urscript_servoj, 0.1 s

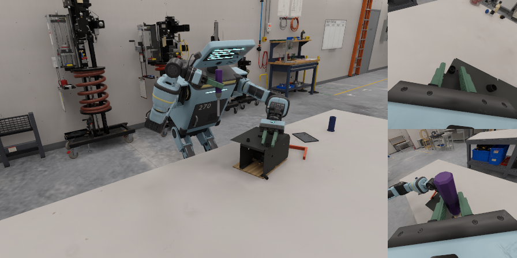R joints 94 44 -7 100 -87 88 -12, 558 -281 443, 54 76 -38, 82 -58 0, 27. L joints 106 10 -74 67 -101 42 -9, 682 -100 166, 40 -71 -58, -87 -49 1, 33. Torso joints 362. Base. Camera 1352 -924 624, -79 50 -35, 54 84 -4
servoj([1.6379, 0.7705, -0.1208, 1.7398, -1.5128, 1.5362, -0.2127]) # right
rq_move(192) # right
servoj([1.8490, 0.1714, -1.2844, 1.1766, -1.7665, 0.7408, -0.1491]) # left
rq_move(178) # left
set_torso([0.362])
set_base([0.000, 0.000, 0.0000])

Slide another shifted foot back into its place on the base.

servoj([1.6391, 0.7708, -0.1211, 1.7402, -1.5128, 1.5364, -0.2107]) # right
rq_move(255) # right
servoj([1.8500, 0.1744, -1.2835, 1.1799, -1.7655, 0.7425, -0.1487]) # left
rq_move(184) # left
